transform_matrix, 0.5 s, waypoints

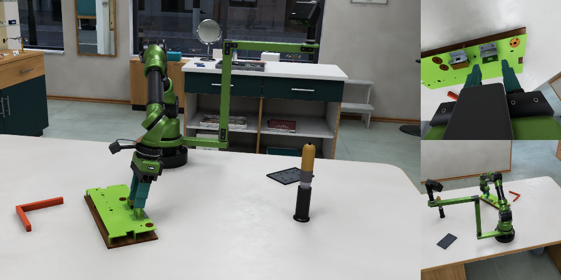R 514 35 81, 13 -19 -97, 86 50 2, 42. Camera 1586 345 612, -95 -10 -31, -12 99 4
matrix: -0.486 0.864 0.134 0.514 0.843 0.503 -0.191 0.035 -0.232 0.020 -0.972 0.081; gripper: 0.042

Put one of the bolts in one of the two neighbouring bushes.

matrix: 0.022 0.968 0.250 0.470 1.000 -0.015 -0.028 0.113 -0.023 0.251 -0.968 0.084; gripper: 0.027
